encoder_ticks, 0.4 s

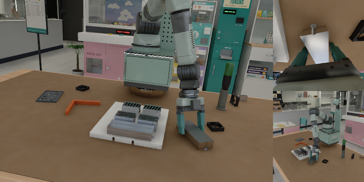R joints -20 59 15 112 46 -16 -51, 428 236 24, 31 17 -93, -50 87 0, 75. Camera 1210 152 428, -93 -17 -33, -20 98 7
1821,2719,2219,3322,2570,1865,1464,75

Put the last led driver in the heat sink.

1485,2757,1779,3182,2665,2336,1575,75
